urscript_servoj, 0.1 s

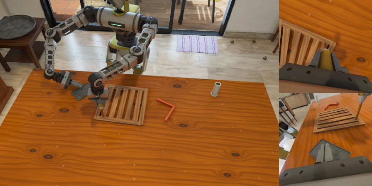R joints 65 46 -86 70 -36 72 -102, 457 -145 64, -23 85 -47, 97 26 1, 2. L joints 88 4 -86 36 -94 90 -128, 606 88 136, 1 0 -100, 35 -94 1, 31. Torso joints 356. Base. Camera 1267 555 1171, -61 -21 -77, -32 95 0
servoj([1.1422, 0.8021, -1.5034, 1.2293, -0.6344, 1.2566, -1.7842]) # right
rq_move(251) # right
servoj([1.5379, 0.0728, -1.4996, 0.6267, -1.6420, 1.5770, -2.2407]) # left
rq_move(182) # left
set_torso([0.356])
set_base([0.000, 0.000, 0.0000])

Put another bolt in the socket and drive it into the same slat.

servoj([1.1425, 0.7998, -1.5035, 1.2258, -0.6341, 1.2582, -1.7841]) # right
rq_move(254) # right
servoj([1.5301, 0.0664, -1.5046, 0.6143, -1.6454, 1.5739, -2.2459]) # left
rq_move(206) # left
set_base([0.000, 0.000, 0.0001])
